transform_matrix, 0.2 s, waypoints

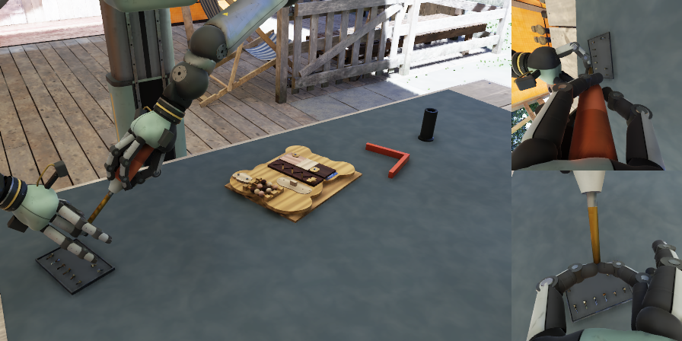R 520 -355 92, -1 71 -71, 100 1 0, 0, tips 0 -7 128, 23 85 141, 0 7 131, -23 85 141. L 521 -264 173, 0 -66 -75, 0 75 -66, 27, tips 0 15 144, 23 0 146, 0 -29 147, -23 -1 146. Base. Camera 1332 -454 644, -74 45 -50, 52 85 0
right matrix: -0.007 1.000 -0.007 0.520 0.707 0.010 0.707 -0.355 0.707 0.000 -0.707 0.092; gripper: 0.000; thumb: 0.000 -0.007 0.128; index: 0.023 0.085 0.141; middle: 0.000 0.007 0.131; ring: -0.023 0.085 0.141
left matrix: -1.000 -0.001 0.004 0.521 -0.003 0.755 -0.656 -0.264 -0.003 -0.656 -0.755 0.173; gripper: 0.027; thumb: 0.000 0.015 0.144; index: 0.023 0.000 0.146; middle: 0.000 -0.029 0.147; ring: -0.023 -0.001 0.146
base: 0.000 0.000 0.000

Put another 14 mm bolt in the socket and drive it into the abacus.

right matrix: -0.009 1.000 -0.009 0.522 0.707 0.013 0.707 -0.352 0.707 0.000 -0.707 0.095; thumb: 0.000 -0.002 0.126; index: 0.023 0.079 0.144; middle: 0.000 -0.002 0.126; ring: -0.023 0.079 0.144
left matrix: -1.000 0.001 0.007 0.520 -0.004 0.756 -0.655 -0.261 -0.006 -0.655 -0.755 0.175; gripper: 0.012; thumb: 0.000 -0.003 0.135; index: 0.023 -0.001 0.146; middle: 0.000 -0.002 0.137; ring: -0.023 -0.001 0.145
